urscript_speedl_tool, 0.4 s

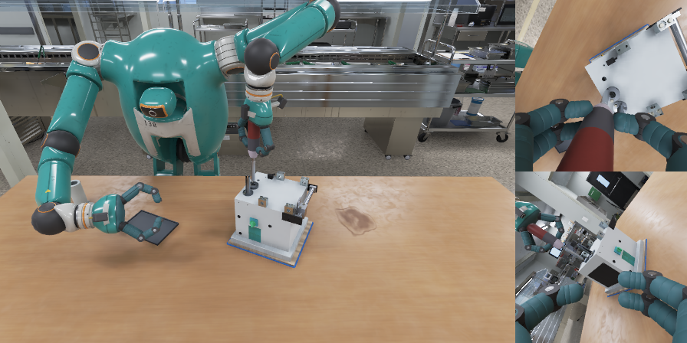R -228 447 530, 97 7 22, 8 79 -61, 34, tips 0 -26 130, 12 25 131, -12 25 131. L -6 347 651, -6 99 13, 54 14 -83, 21, tips 0 19 128, 12 -16 130, -12 -21 129. Base. Camera 607, 0 54 84, 100 0 0

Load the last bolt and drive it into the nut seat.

speedl(in_tool([0.000, 0.000, 0.000, 0.00, 0.00, 0.00]), a=5) # right
rq_move(188) # right
set_thumb([0.000, 0.000, 0.000]) # right
set_index([0.000, 0.000, 0.000]) # right
set_middle([0.000, 0.000, 0.000]) # right
speedl(in_tool([0.000, 0.002, 0.005, 0.00, 0.00, 0.00]), a=5) # left
rq_move(243) # left
set_thumb([0.000, 0.000, 0.000]) # left
set_index([0.000, 0.000, 0.000]) # left
set_middle([0.000, 0.000, 0.000]) # left
set_base([0.000, 0.000, 0.000])
